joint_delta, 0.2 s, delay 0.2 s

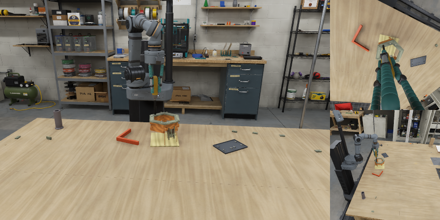R joints 6 -41 -1 106 -27 89 126, 436 133 267, 2 1 -100, -88 47 -1, 30. Torso joints 681. Base. Camera 1678 296 595, -94 -8 -33, -9 100 0

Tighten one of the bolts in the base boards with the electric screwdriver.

R500500507511504485507490 B500500500
